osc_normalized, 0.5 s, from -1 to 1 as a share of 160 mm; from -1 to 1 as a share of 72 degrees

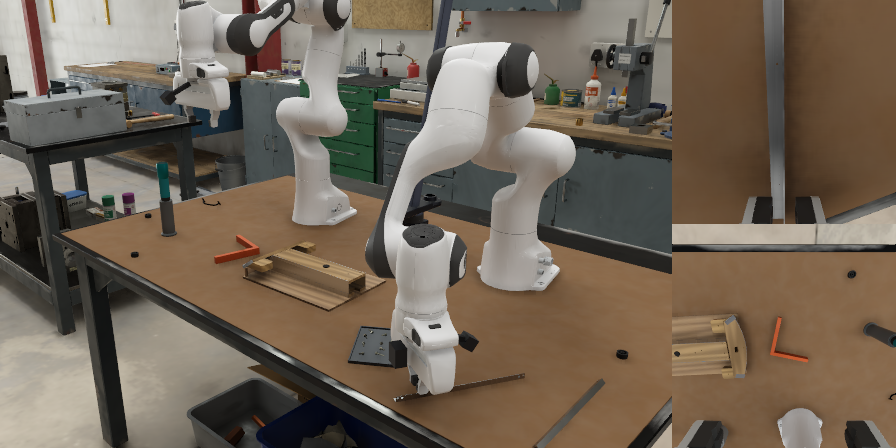R 504 -293 392, 0 0 -100, 0 -100 0, 80. L 631 515 33, 0 0 -100, 49 87 0, 14. Camera 1456 1135 686, -67 -67 -33, -70 71 -1

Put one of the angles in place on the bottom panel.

[0.000, 0.001, 0.000, 0.000, 0.000, 0.000, -1.00, -0.003, 0.007, -0.092, -0.007, 0.001, 0.000, 0.64]
